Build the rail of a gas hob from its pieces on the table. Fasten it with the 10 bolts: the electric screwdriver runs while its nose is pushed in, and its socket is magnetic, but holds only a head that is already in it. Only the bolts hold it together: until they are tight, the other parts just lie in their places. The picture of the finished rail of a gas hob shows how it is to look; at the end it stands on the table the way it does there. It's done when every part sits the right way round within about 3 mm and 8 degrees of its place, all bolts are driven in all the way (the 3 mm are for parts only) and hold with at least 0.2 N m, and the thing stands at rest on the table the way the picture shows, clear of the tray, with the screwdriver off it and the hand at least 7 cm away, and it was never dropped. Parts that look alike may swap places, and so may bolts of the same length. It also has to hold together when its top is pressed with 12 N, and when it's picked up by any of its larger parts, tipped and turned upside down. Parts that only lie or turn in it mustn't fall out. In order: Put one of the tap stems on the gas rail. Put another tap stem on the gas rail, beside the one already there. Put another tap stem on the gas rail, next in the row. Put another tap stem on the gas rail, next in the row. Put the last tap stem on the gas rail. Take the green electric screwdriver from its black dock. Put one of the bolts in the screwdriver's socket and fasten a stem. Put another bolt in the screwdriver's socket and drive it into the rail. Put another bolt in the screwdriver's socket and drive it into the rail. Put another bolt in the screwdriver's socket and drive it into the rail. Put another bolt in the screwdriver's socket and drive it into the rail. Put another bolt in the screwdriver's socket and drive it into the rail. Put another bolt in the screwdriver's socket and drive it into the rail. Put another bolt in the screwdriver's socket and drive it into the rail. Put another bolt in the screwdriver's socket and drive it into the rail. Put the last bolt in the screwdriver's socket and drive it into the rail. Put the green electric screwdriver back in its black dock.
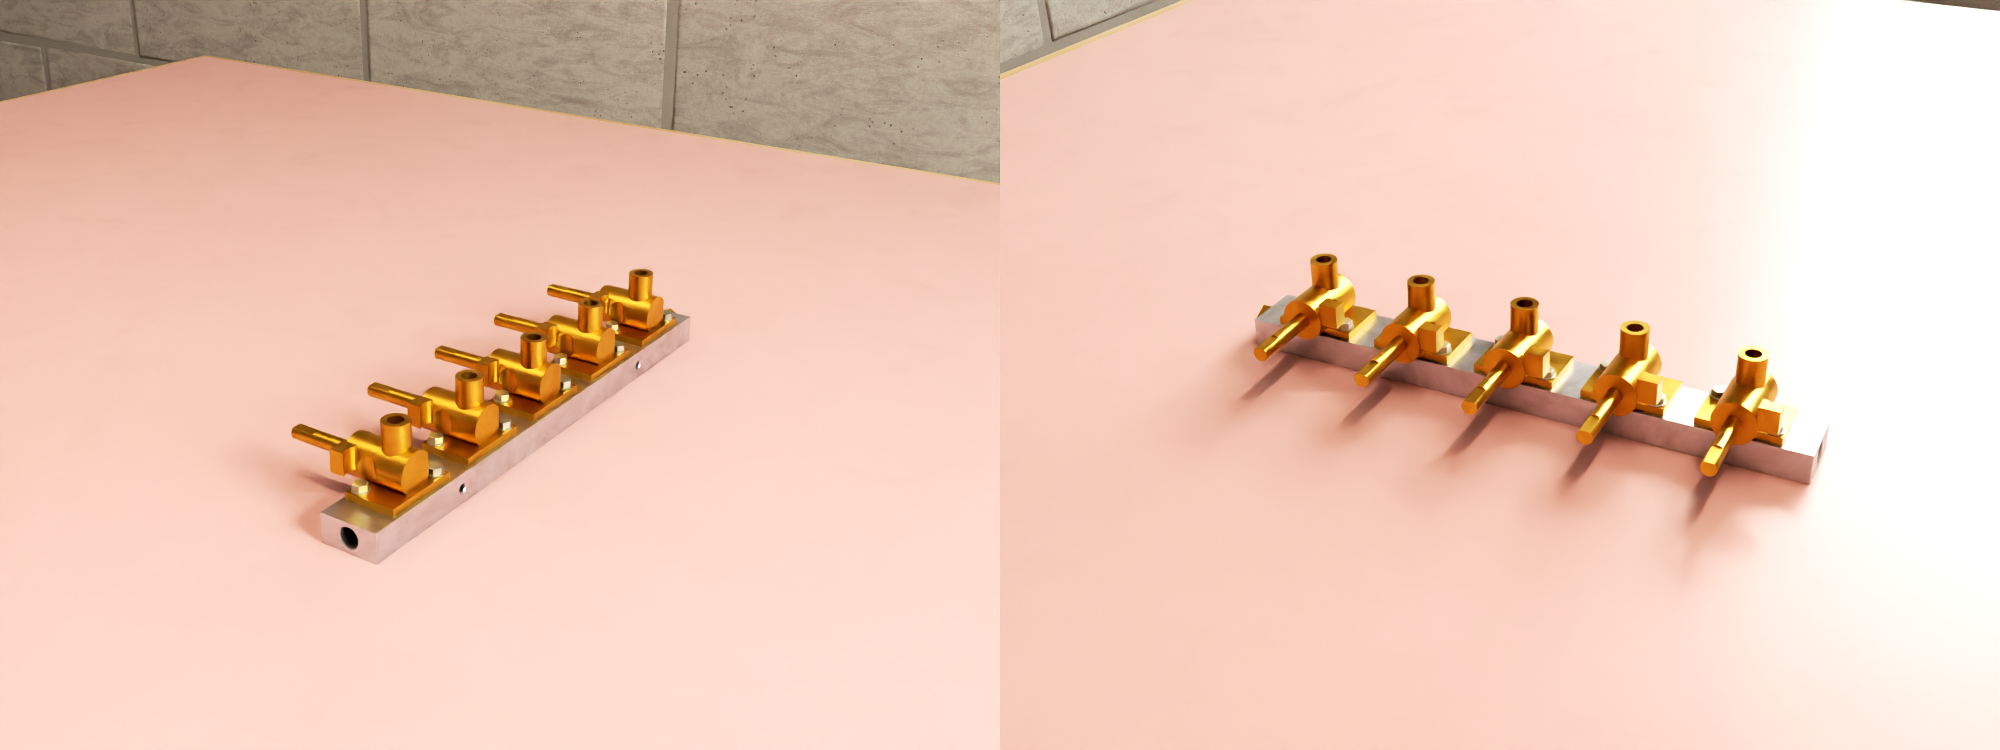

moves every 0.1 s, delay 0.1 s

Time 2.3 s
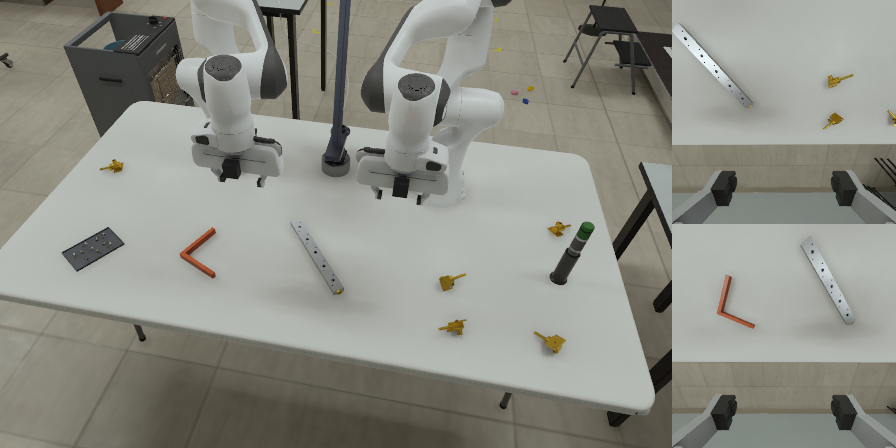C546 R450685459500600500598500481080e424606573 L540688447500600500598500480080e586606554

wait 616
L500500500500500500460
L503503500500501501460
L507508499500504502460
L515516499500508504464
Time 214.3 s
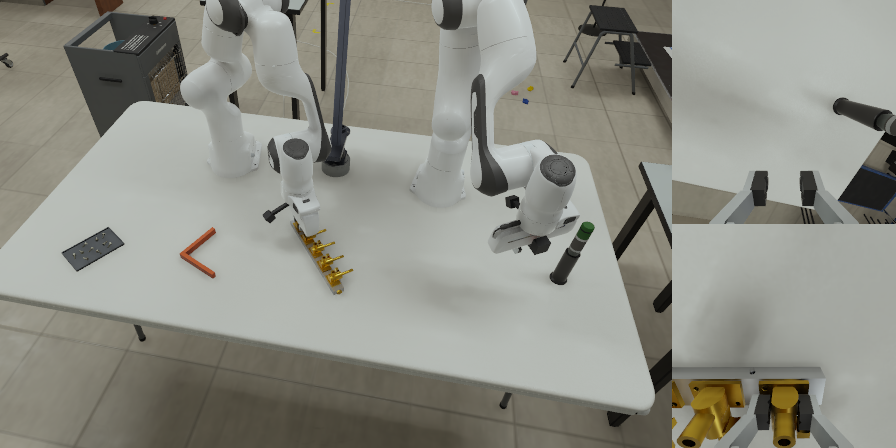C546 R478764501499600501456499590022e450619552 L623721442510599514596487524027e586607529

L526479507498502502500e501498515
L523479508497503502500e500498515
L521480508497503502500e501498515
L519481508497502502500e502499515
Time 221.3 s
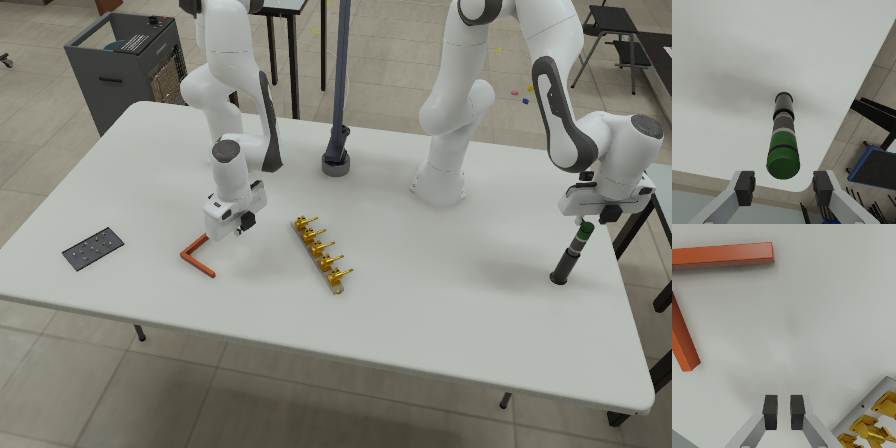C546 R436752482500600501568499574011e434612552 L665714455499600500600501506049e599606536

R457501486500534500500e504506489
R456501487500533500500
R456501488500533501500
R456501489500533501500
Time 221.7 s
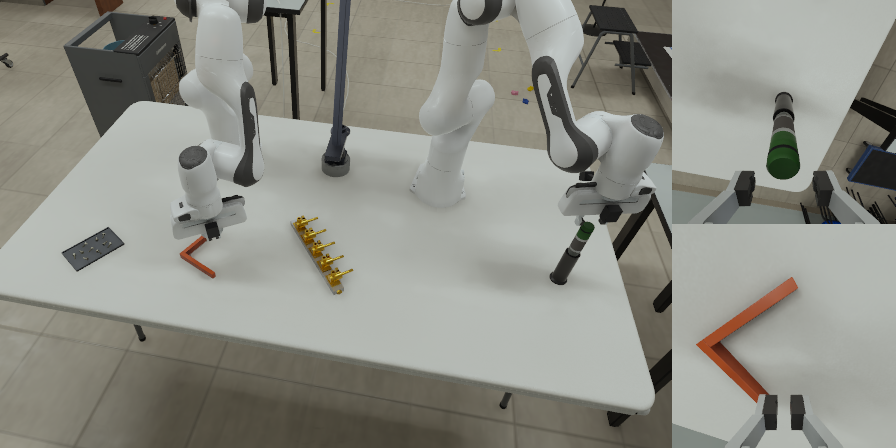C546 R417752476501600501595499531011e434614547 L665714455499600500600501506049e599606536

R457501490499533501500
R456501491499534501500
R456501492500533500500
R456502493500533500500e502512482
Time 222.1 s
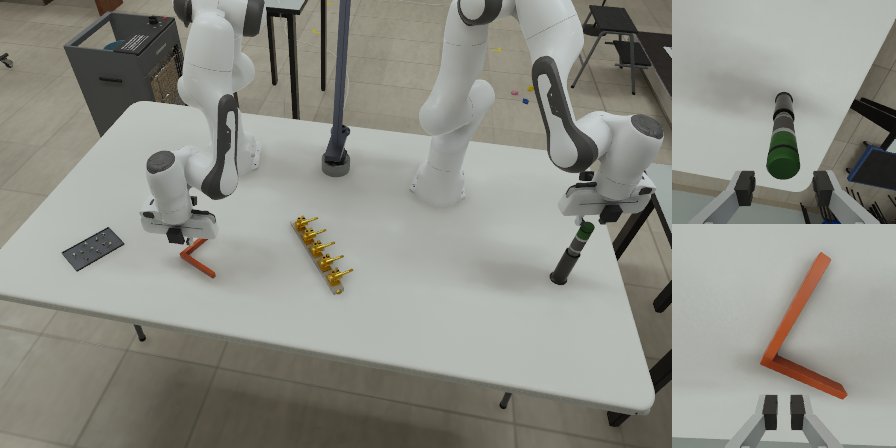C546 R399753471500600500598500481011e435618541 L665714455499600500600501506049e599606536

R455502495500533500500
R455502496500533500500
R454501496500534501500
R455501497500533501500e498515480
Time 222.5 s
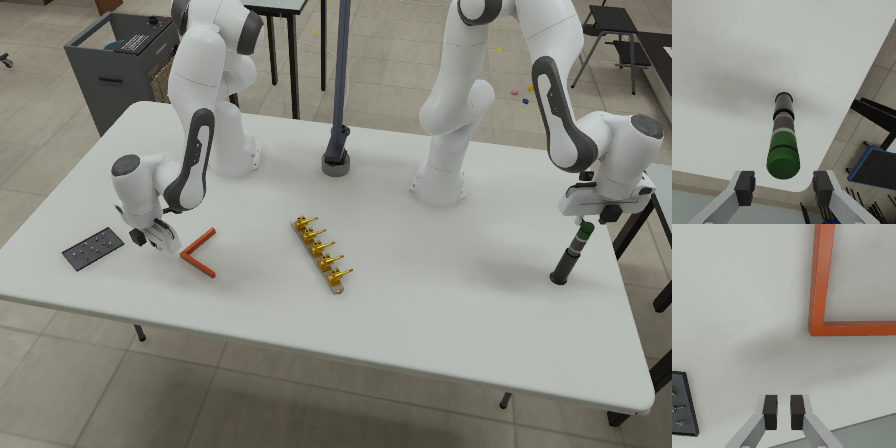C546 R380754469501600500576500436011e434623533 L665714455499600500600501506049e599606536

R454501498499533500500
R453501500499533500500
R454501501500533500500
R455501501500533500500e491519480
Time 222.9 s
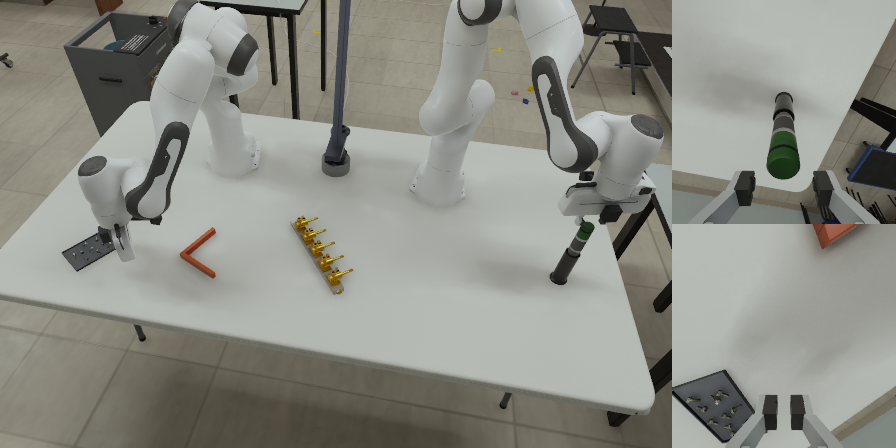C546 R360754468501600500536500407011e432629524 L665714455499600500600501506049e599606536

R454501502500533500500
R454501503500533500500
R453502505500533501500
R454504505500532501500
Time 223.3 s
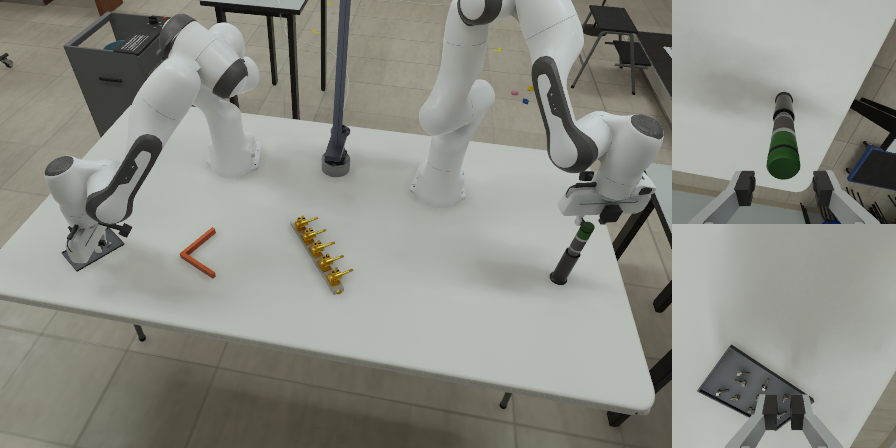C546 R340755469501600500486500401011e426637516 L665714455499600500600501506049e599606536

R459509505499529500500
R471517504499520500500e483522485
R484522502499511500500
R494521500500504500500
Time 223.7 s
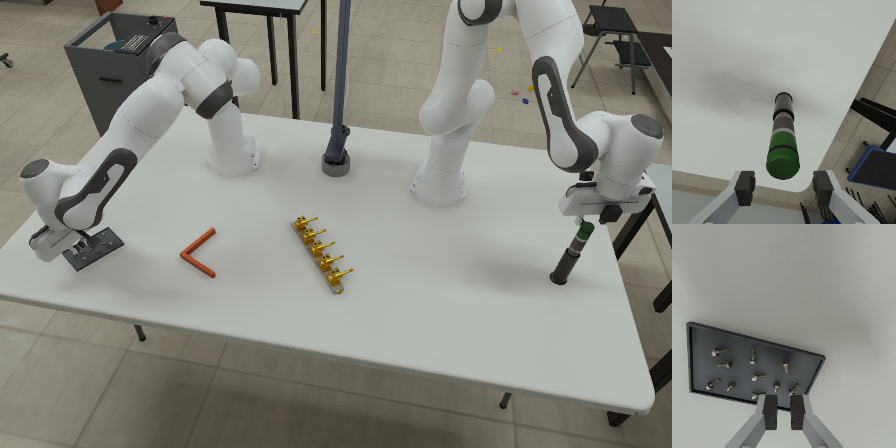C546 R325760470501600500451500413011e418646509 L665714455499600500600501506049e599606536

R498513501
R501507500
R500501500499500501500 L500500500
hold
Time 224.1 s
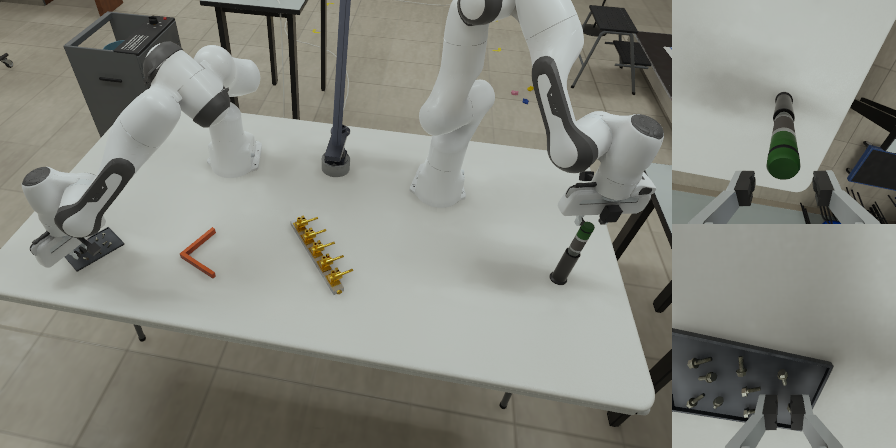C546 R323765471500600500448500414011e416651506 L665714455499600500600501506049e599606536

hold
R501500499
hold
hold
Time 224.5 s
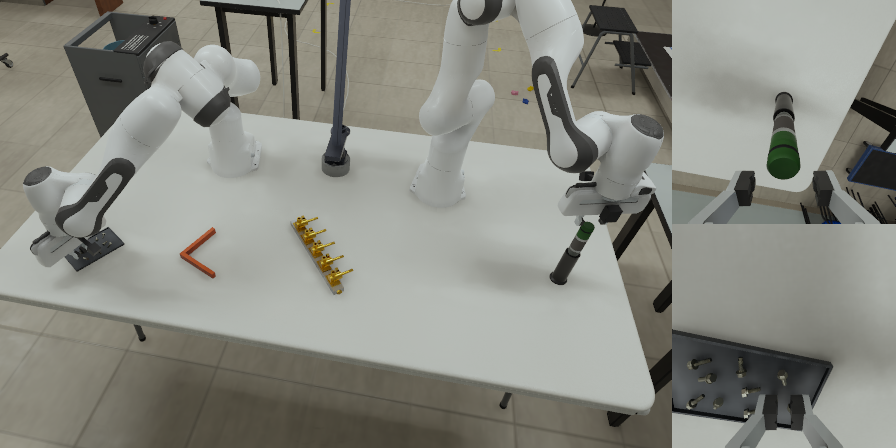C546 R324765470500600499448499414011e416650506 L665714455499600500600501506049e599606536

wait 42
R500501500 L500501500
R500504500500501500500 L500506500
R500506500 L500513500
R500507500500501500500 L500522500
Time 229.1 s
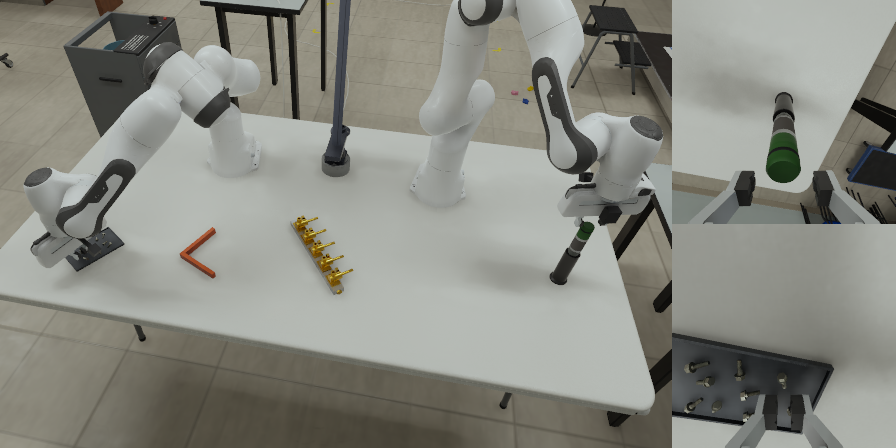C546 R324766470500600499448499415011e416651506 L665716455499600500600501506049e599606536

R500506501 L500526500
R500505501 L499523501
R500503500 L500515500
R500503500 L500507500
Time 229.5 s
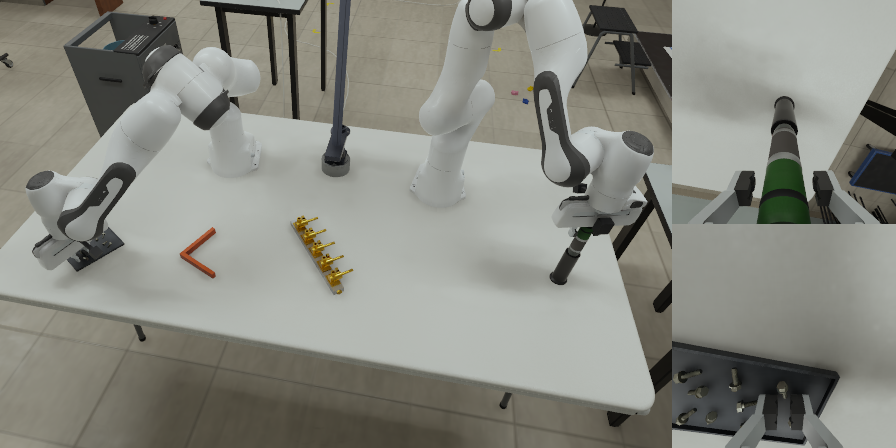C546 R324768470500600499447499415011e415652506 L665725455499600500600501506049e603607531

hold
hold
L500500500500500500460
L500500500500500500460
R500501500 L500500500500500500460
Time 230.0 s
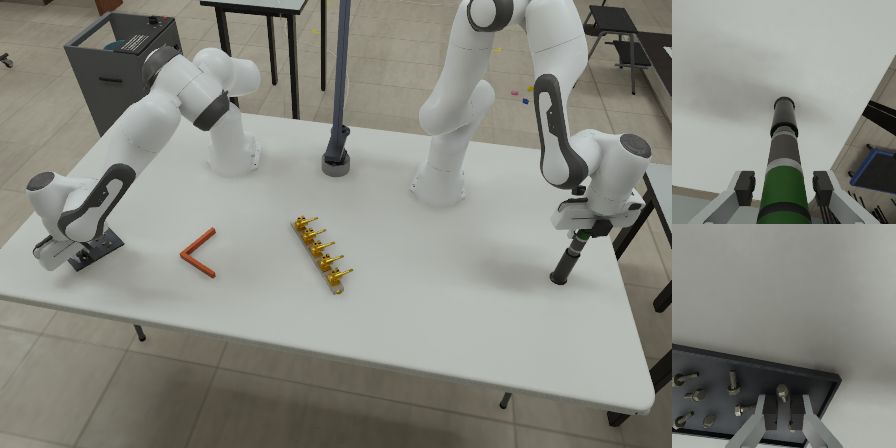C546 R324769470500600499447499415011e415653505 L664726455499600500600501506049e604607530

hold
L500500500500500500466
hold
R500500500500500500490
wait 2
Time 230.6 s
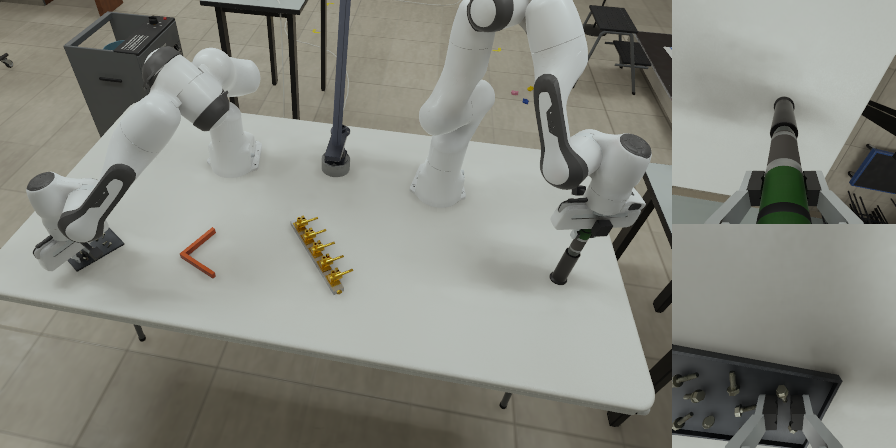C546 R324769470500600499447499415011e415653505 L665726455499600500600501506032e604607530

hold
hold
hold
hold
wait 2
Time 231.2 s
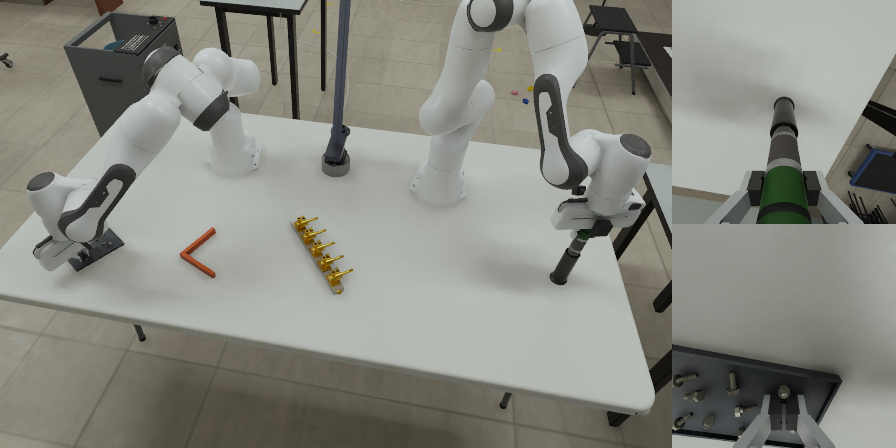C546 R324769470500600499447499415003e415653505 L665726455499600500600501506032e604607530

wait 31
R500498500 L500497500
R500493500 L500492500
R503485499500500499500 L500481500
R508477499500500498500 L500467500
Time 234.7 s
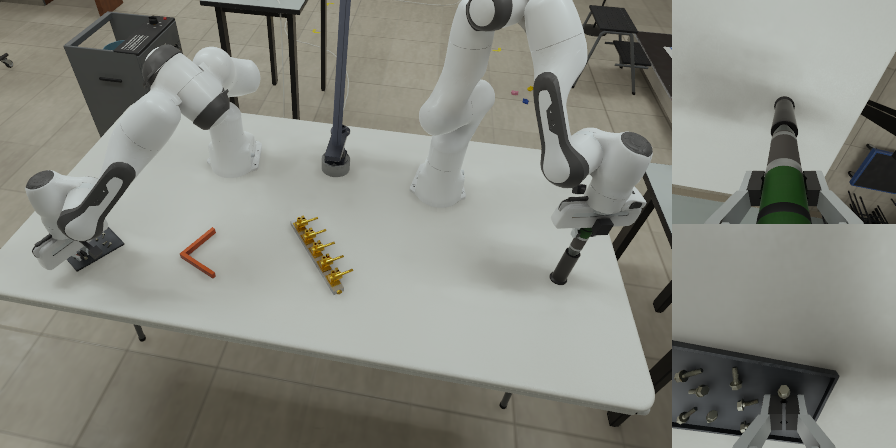C546 R324767471500600499447499415003e415652506 L664724455499600500600501506032e603607531

R518473498499499495500e510479512 L501456499
R533476497498497490500 L501449499
R544481495497496486500 L500446499
R550486495497495484500 L497444499
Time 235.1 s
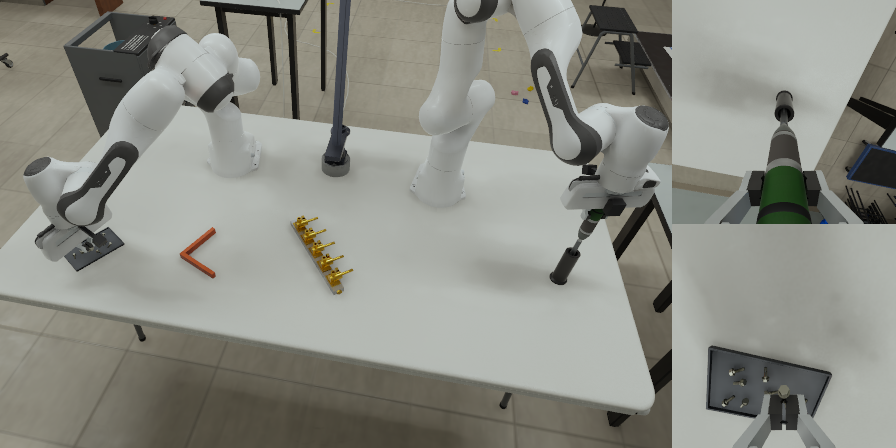C546 R334757470510599497449502414003e419643511 L664706455499600500600501506032e597606539

R552488495497495484500e504478518 L489449497500503500500
R554489495496496483500 L476457493500508500500
R554489495496496483500 L463469489501512500500
R553489496495496483500 L454481486500515499500
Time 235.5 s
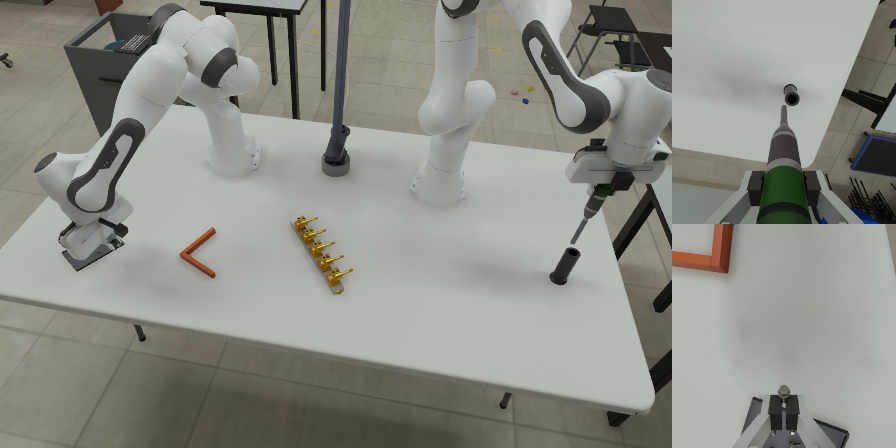C546 R358751467536593492457509410003e420630521 L655685453499600500600501496032e589606549

R553489496495496483500e500484516 L449491486500517500500
R552488496495496483500 L447495487500517500500
R554488495494496484500 L447497488500517500500
R554488495494496484500 L447497489500517500500
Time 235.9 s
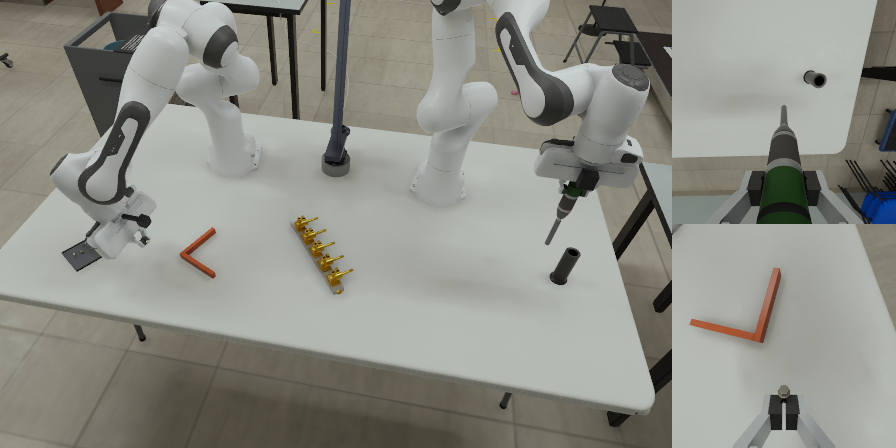C546 R381746466557581488465511407003e420624528 L633683447500600500596500471032e585606555

R554489495494496484500 L448497489500517501500
R553490496494497484500e502495507 L447497490500517501500
R552489495494497484500 L447498491500517500500
R553489495493497483500 L446498492500517500500
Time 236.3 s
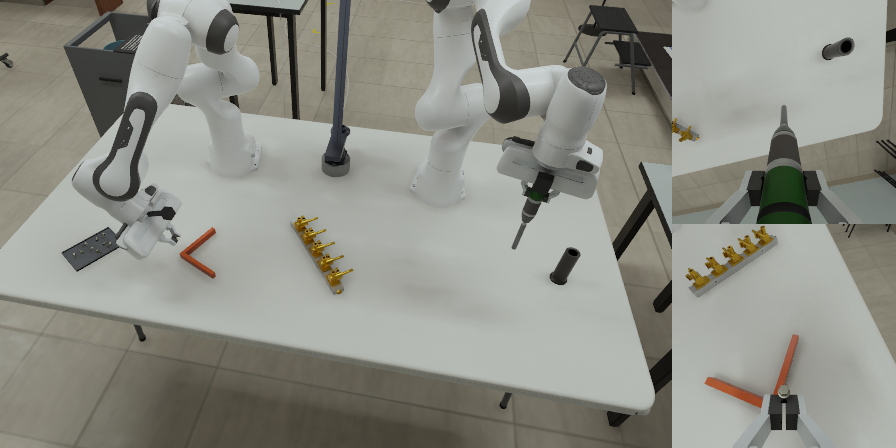C546 R401742464572568485471510405003e420621532 L613682444500600500587500451032e584607558

R553489494493497483500 L446498493500517501500
R553489495493498484500 L446497494500517501500
R552489496493498484500 L446496495500518500500e498500500
R551489496493498484500 L446496497500518500500
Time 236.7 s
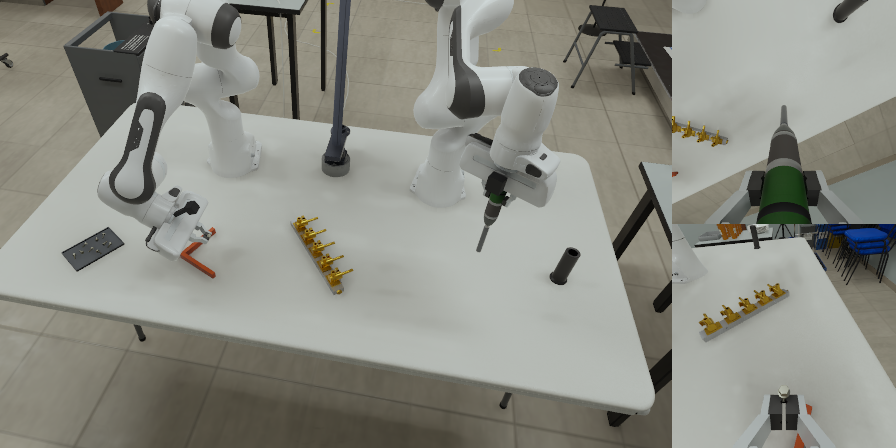C546 R423738462586547482477506403003e421620533 L590681441500600500572500430032e584607559

R549490496493499485500 L446497498500517501500
R544490497494499486500e510504496 L446497498500517501500
R535492498495499489500 L446497499500517500500
R524495498496500492500 L446497500500518500500
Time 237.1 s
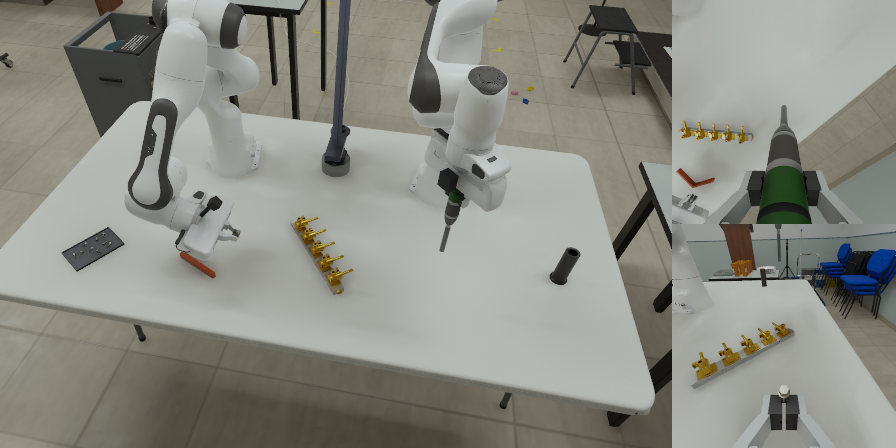C546 R443733461594527481480502402003e424621532 L567680440500600500551500414032e584607557

R514497498498500495500 L447497501500518500500
L447497502500517501500
L446497503500517501500
L446497504500518501500
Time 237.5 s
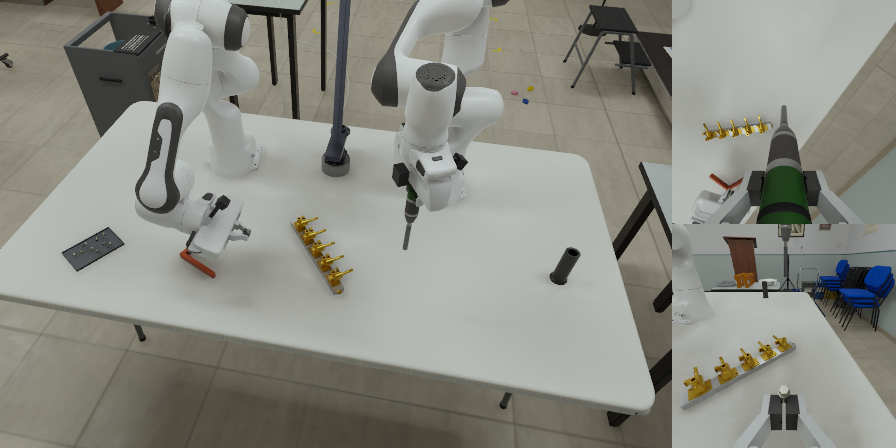C546 R448732460596521481480500402003e425622531 L544679441500600501527500404032e584606553

L447497504500517500500
L447497505500517500500
L447497507500517500500
L447497509500518501500
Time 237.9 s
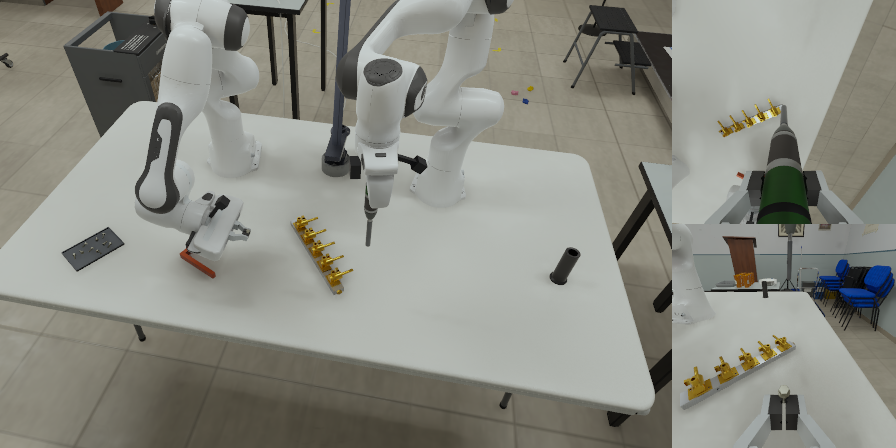C546 R448732460596521481480500402003e425622531 L522678442501600501501501400032e583606545

L447498510500518501500
L447498510500517501500
L447497511500517500500
L447497512500517500500
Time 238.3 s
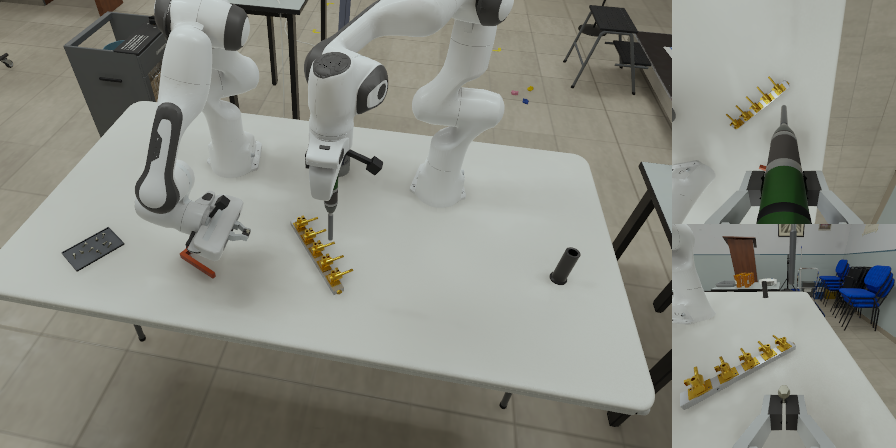C546 R448732460596521481480500402003e425622531 L496677447501600501472501404032e578607533

L448497513500517501500
L448497514500517501500
L448497515500517501500
L448498515500517500500e482515469
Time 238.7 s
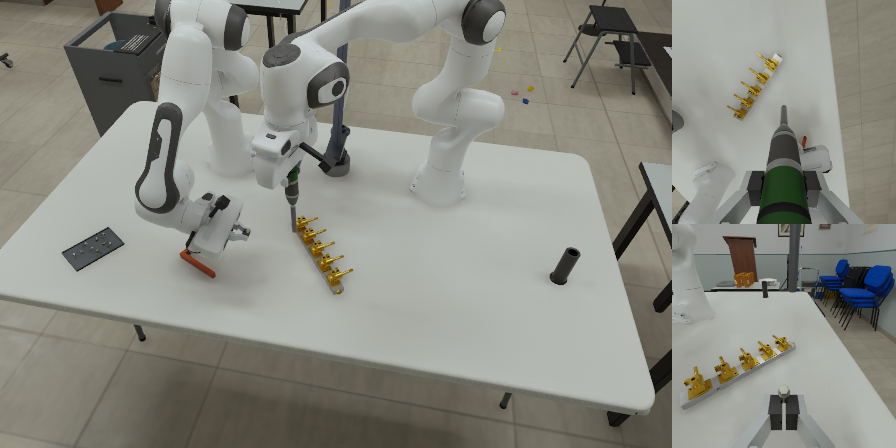C546 R448732460596521481480500402003e425622531 L477676452501600501451501413032e574610524

L449499515500516500500
L450501515500516501500
L456506514500514501500
L469513510500510500500
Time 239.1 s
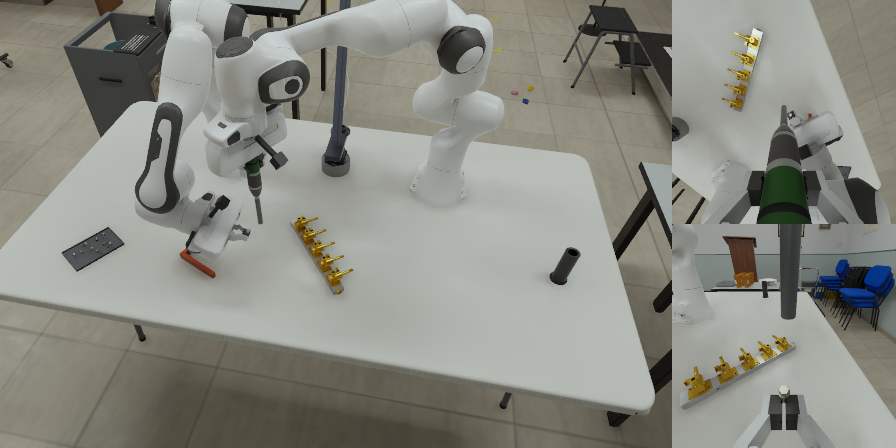C546 R448732460596521481480500402003e425622531 L455676459501600501431501427032e564618512

L482517506500506500500
L493516502
R500500500 L499511501
L501505500
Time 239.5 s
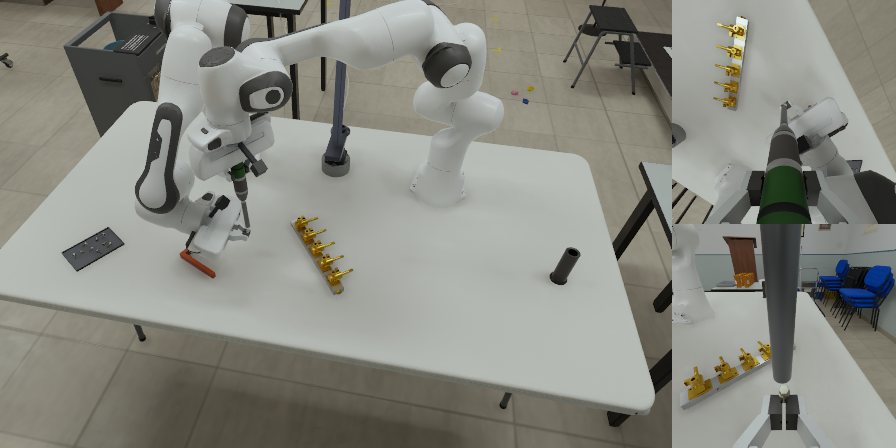C546 R448732460596521481480500402003e425622531 L448683461501600500426501433032e558623507

hold
hold
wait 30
L499501499
L498502499
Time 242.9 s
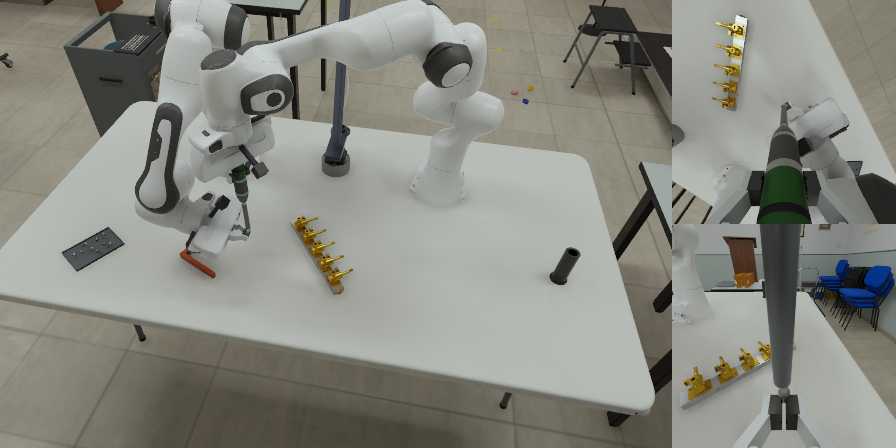C546 R448732460596521481480500402003e425622531 L448684461501600501426501433032e559622507

L499503499
L500502500
L500502500
L500501500
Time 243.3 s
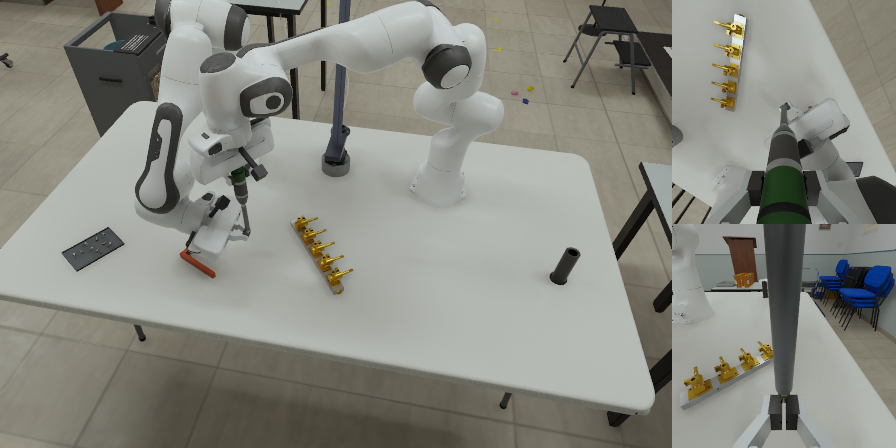C546 R448732460596521481480500402003e425622531 L448685461501600501426501433032e558623507

L500501500
L500501500
L500502500
L500502500500499500500
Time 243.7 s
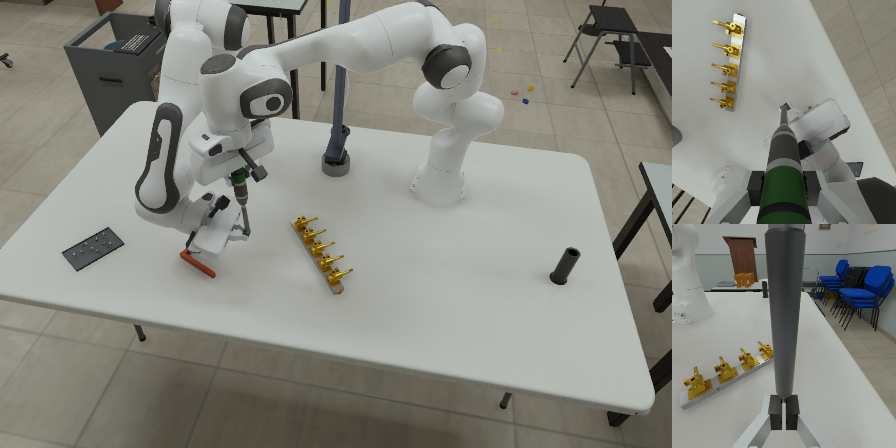C546 R448732460596521481480500402003e425622531 L448686461501600501426501433032e558623506

L500502500500494500500
L500501500499489500500
L500501500499486500500
L500501500500486500500
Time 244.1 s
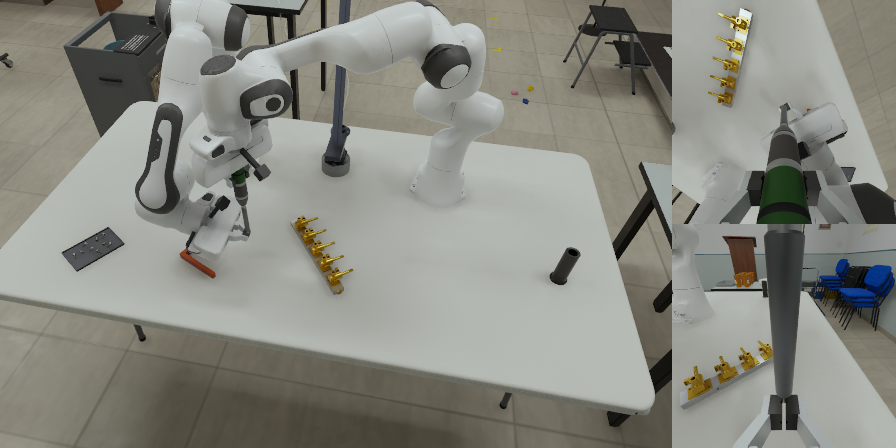C546 R448733460596521481480500402003e425622531 L448686461501600500434501425032e558623507

L500501500500486501500
L500499500499486501500
L500499501499486500500
L500499500500486500500
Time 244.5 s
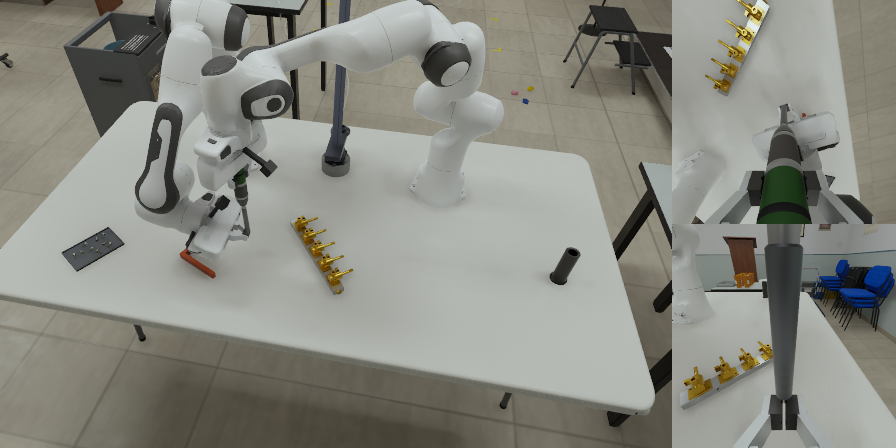C546 R448732460596521481480500402002e425622531 L448687461501600500452500412032e558623508

L500499499500486500500
L500499500500486500500
L499499500499486500500
L500499500499486500500
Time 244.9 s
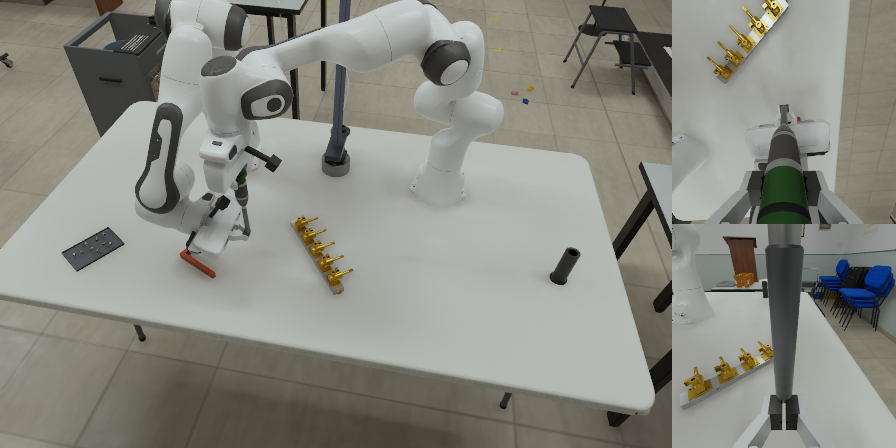C546 R448732460596521481480500402003e425622531 L448687461500600501472501404032e557622508

L500499500500486500500
L500499499500486501500
L499499500499486500500
L499499500499486500500
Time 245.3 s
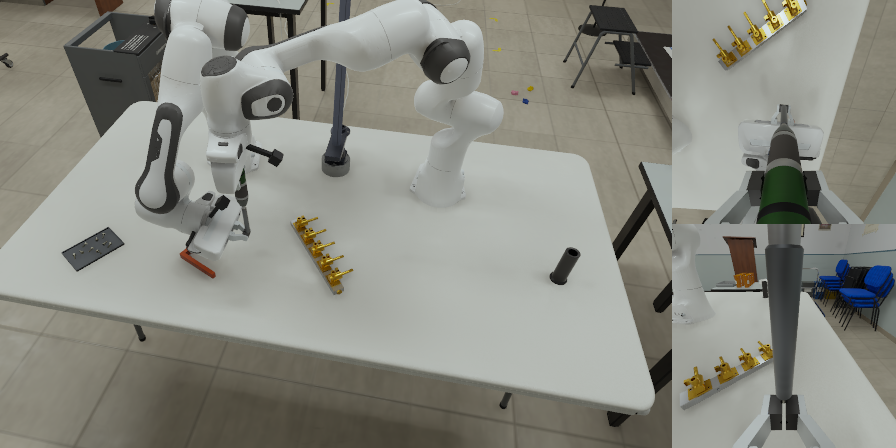C546 R448732460596521481480500402003e425622531 L448687461501600500496500400032e557622509

L500499500499486501500
L501499499500486501500
L500499500499486500500
L500499500499487500500
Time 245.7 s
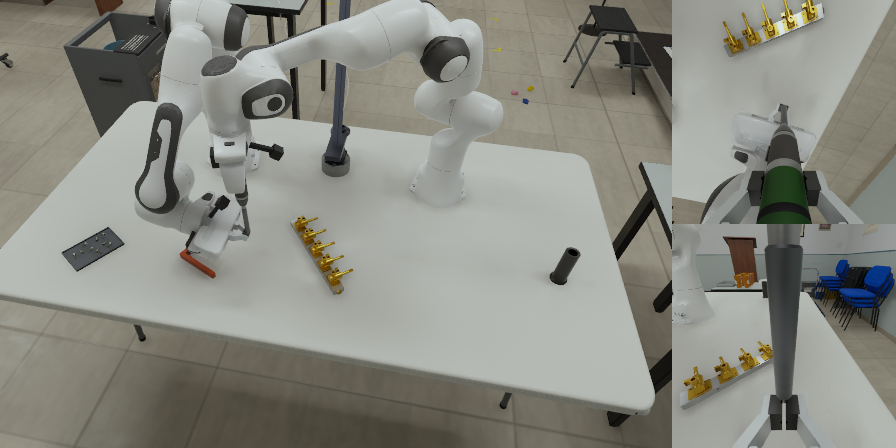C546 R448732460596521481480500402003e425622531 L448687461500600501515501401032e557622510

L500499500499492500500
hold
hold
hold
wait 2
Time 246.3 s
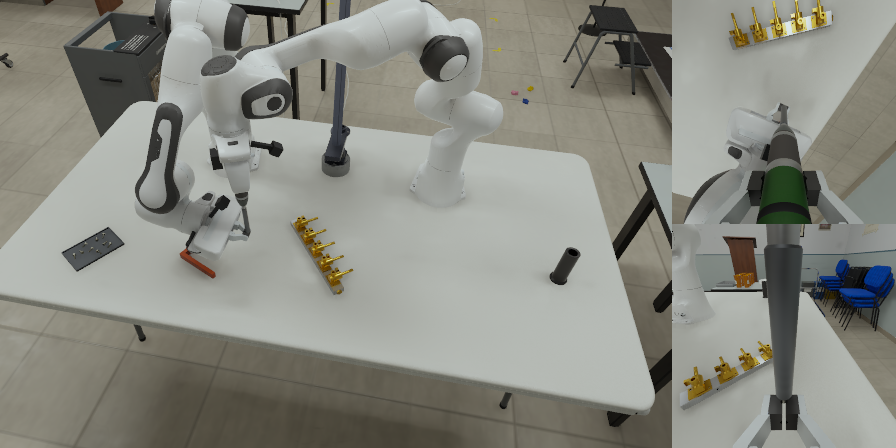C546 R448732460596521481480500402003e425622531 L448687461500600500524500403032e557622510

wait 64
R500500500500500500515
R500500500500500500509
hold
hold
hold
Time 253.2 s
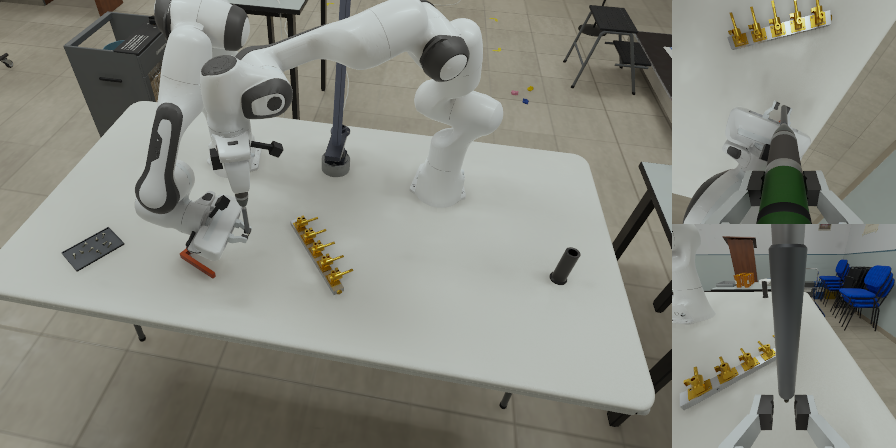C546 R448732460596521481480500402017e425622531 L448687461500600500524500403032e557622510

hold
hold
L500499500501499500500
R499500501
R494500502 L500499500500500500500
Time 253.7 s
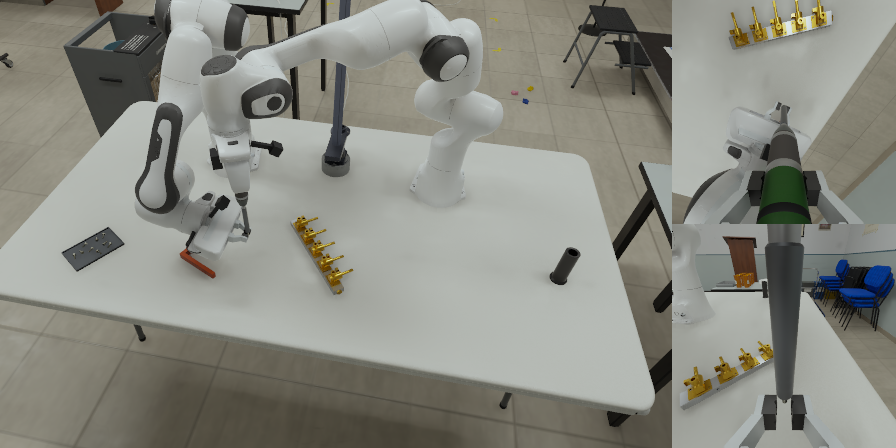C546 R448732460596521481480500402012e425622531 L448686461500600500525500403032e557622510

R485500503499500501500
R472501504496499502500
R462502505492498505500 L502500500
R456505507485496511500 L507501498
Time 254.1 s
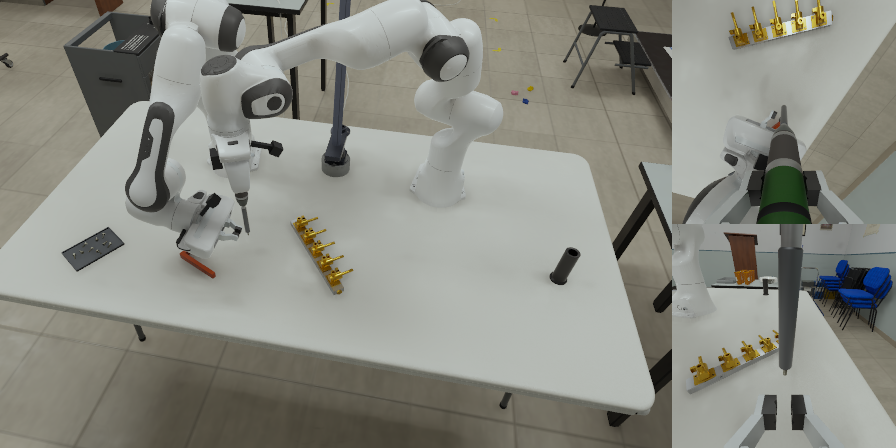C546 R439733462595523481481496402012e423622531 L448687461500600500525500403032e557622510

R456507506478493516500 L515503495
R458508506476490519500e496497504 L528507492
R461508505476489520500 L539510489
R463508504476488519500 L547512486
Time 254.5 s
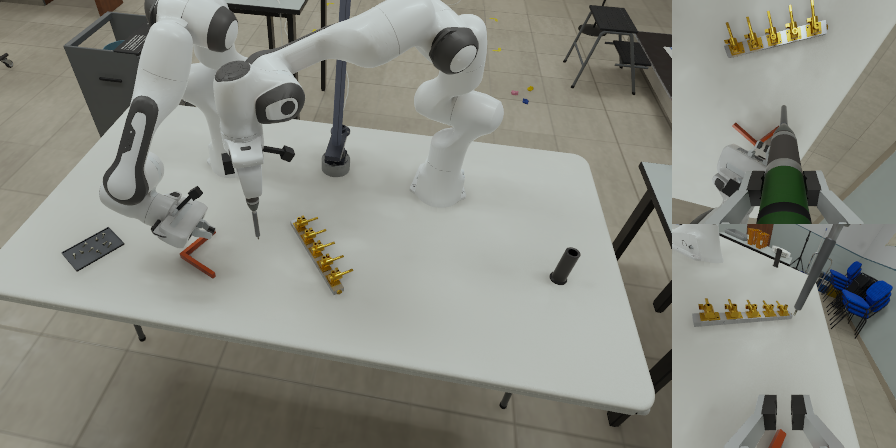C546 R419736465589541481500458409012e419620532 L459690458500600500524500403032e563617514

R463509504476486519500 L551513485
R463509504477485520500 L554513484
R463508504478484520500 L554513485
R462508504480483519500 L553513486
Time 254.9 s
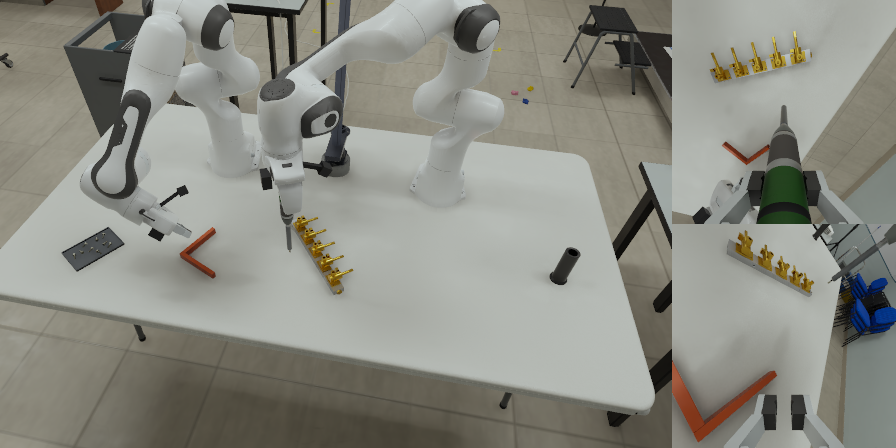C546 R405739467581556482529436429012e417620533 L478695452500600500524500403032e571612520

R462509504481482519500e500501499 L551516486
R462509504481481519500 L548521486
R464509505482479519500 L540528489
R463509504483479519500 L524532494
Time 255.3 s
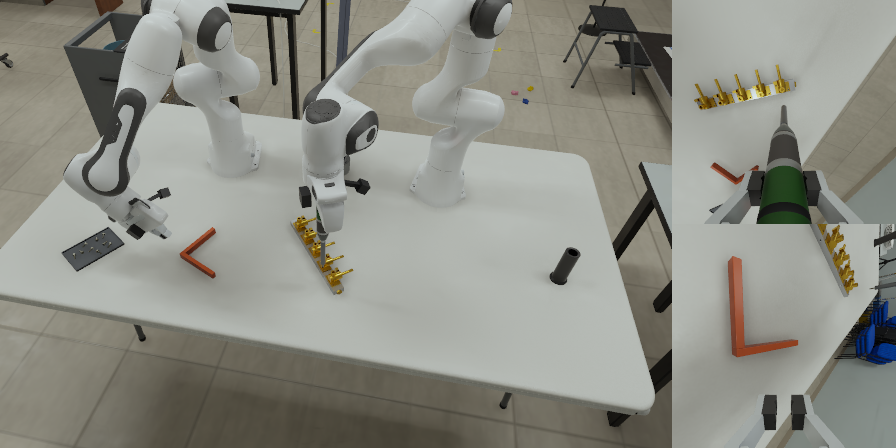C546 R387743469566573485567433467012e416620533 L501705446500600500524500403032e577609527

R463509504484478518500 L510531498
R462509504486477518500 L502525500
R462509505487476518500e501506492 L500516500
R462509505488475518500
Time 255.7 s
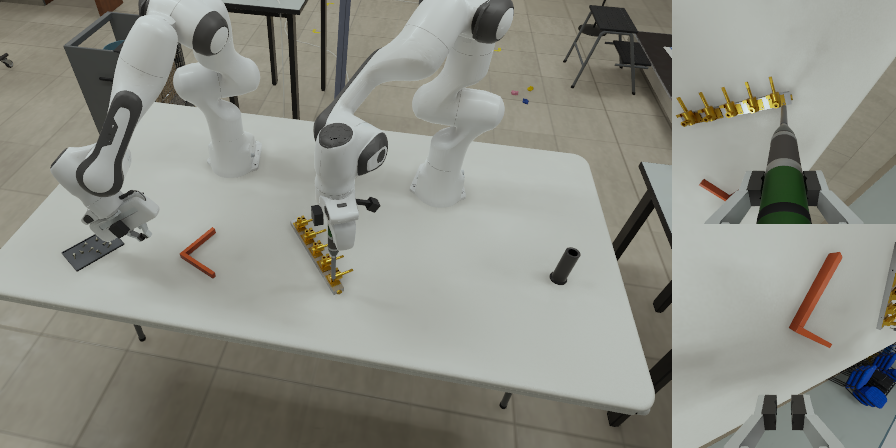C546 R373746471552584487585448503012e414621531 L504716445500600500524500403032e577610523

R462508504489474518500 L500501500
R462508504491474517500
R463508504492474517500
R463508504493473517500
